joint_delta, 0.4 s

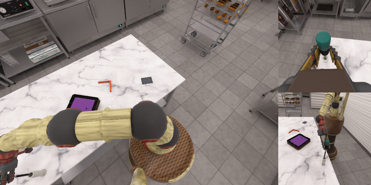R joints -55 23 61 40 59 36 -89, 387 754 285, -13 69 -71, 98 18 -1, 33. Torso joints 330. Base. Camera 28 160 1042, 38 -31 -87, -62 -78 1

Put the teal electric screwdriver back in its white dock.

R498531522473533485461487 B500500500
